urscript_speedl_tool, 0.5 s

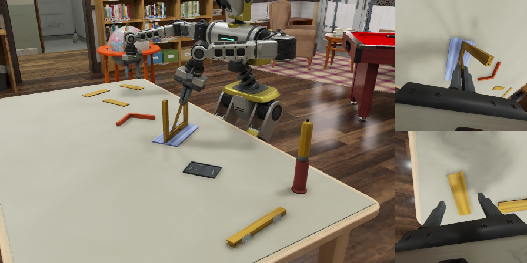R -377 530 2111, 0 100 0, -54 0 -84, 76. L -54 439 1339, -31 94 15, -87 -34 36, 5. Base. Camera 613, 0 39 92, 100 0 0

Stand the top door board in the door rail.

speedl(in_tool([0.000, 0.000, 0.000, 0.00, 0.00, 0.00]), a=5) # right
rq_move(78) # right
speedl(in_tool([0.003, 0.015, 0.012, 0.00, 0.00, 0.00]), a=5) # left
rq_move(255) # left
set_base([0.000, 0.000, 0.000])
